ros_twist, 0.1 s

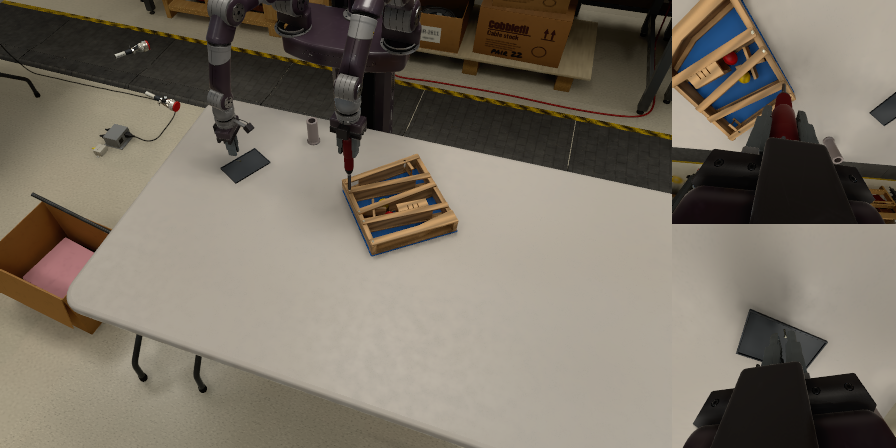R 443 -291 55, 0 0 -100, -100 -7 0, 10. L 505 149 232, 3 -1 -100, -9 -100 1, 34. Base. Camera 1620 533 1372, -58 -23 -78, -32 95 -4

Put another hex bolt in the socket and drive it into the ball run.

right_twist: {linear: {x: 0.000, y: 0.000, z: 0.000}, angular: {x: 0.00, y: 0.00, z: 0.00}}
right_gripper: {position: 0.010}
left_twist: {linear: {x: 0.001, y: 0.001, z: -0.019}, angular: {x: 0.00, y: 0.00, z: 0.00}}
left_gripper: {position: 0.025}
cmd_vel: {linear: {x: 0.000, y: 0.000}, angular: {z: 0.00}}
